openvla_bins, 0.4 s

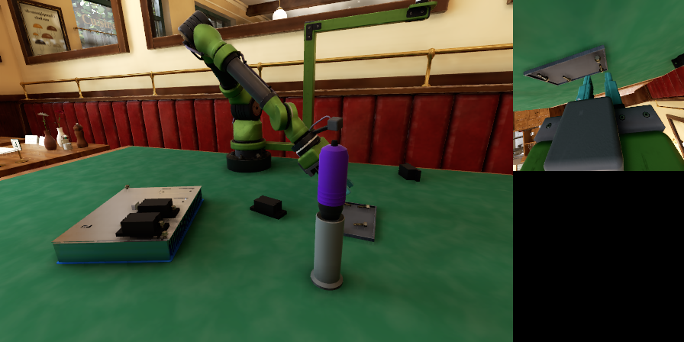R 206 38 591, 66 75 1, 45 -41 79, 24. Camera 283, -4 -95 -31

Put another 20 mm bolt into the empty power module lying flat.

128 130 131 133 130 125 66
